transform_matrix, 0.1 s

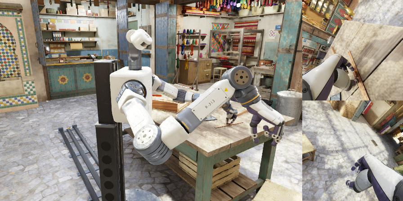R 561 -460 301, 0 0 -100, 97 -26 0, 21, tips 15 22 125, 15 72 125, 7 43 75, -10 40 66, -21 39 59. L 667 391 20, -13 23 -96, -86 -51 -1, 14, tips 15 -27 124, 15 -68 125, 6 -43 74, -10 -40 66, -21 -39 60. Base. Camera 283 -1094 609, -13 95 -28, 99 13 -1
right matrix: 0.261 0.965 0.004 0.561 0.965 -0.261 0.000 -0.460 0.001 0.004 -1.000 0.301; gripper: 0.021; thumb: 0.015 0.022 0.125; index: 0.015 0.072 0.125; middle: 0.007 0.043 0.075; ring: -0.010 0.040 0.066; little: -0.021 0.039 0.059
left matrix: 0.493 -0.860 -0.132 0.667 -0.828 -0.510 0.233 0.391 -0.267 -0.006 -0.964 0.020; gripper: 0.014; thumb: 0.015 -0.027 0.124; index: 0.015 -0.068 0.125; middle: 0.006 -0.043 0.074; ring: -0.010 -0.040 0.066; little: -0.021 -0.039 0.060
base: 0.000 0.000 0.000

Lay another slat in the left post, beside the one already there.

right matrix: 0.261 0.965 0.005 0.561 0.965 -0.261 0.003 -0.460 0.004 0.004 -1.000 0.301; ring: -0.010 0.040 0.067
left matrix: 0.493 -0.860 -0.131 0.667 -0.828 -0.510 0.233 0.391 -0.267 -0.006 -0.964 0.020; gripper: 0.008; thumb: 0.015 -0.031 0.124; index: 0.015 -0.064 0.125; middle: 0.006 -0.044 0.073; ring: -0.010 -0.041 0.066
